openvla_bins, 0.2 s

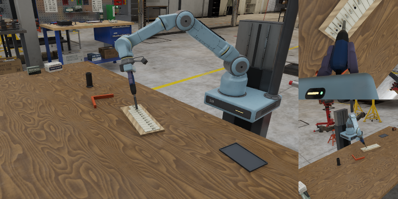R -92 -93 1190, 18 98 -3, -14 -1 -99, 28. Base. Camera 551, 0 -92 -40

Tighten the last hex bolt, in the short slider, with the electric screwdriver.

127 122 125 138 126 132 0 128 128 128
